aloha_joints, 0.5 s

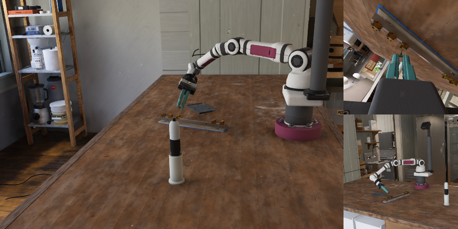R joints 35 78 44 13 113 -17, 485 -115 72, 14 85 -52, -90 -11 -42, 6. Camera 206 1356 516, 20 -93 -31, -98 -20 -4
[0.617, 1.366, 0.768, 0.229, 1.969, -0.299, 0.08]

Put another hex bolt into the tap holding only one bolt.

[0.621, 1.475, 0.747, 0.452, 2.105, -0.230, 0.05]
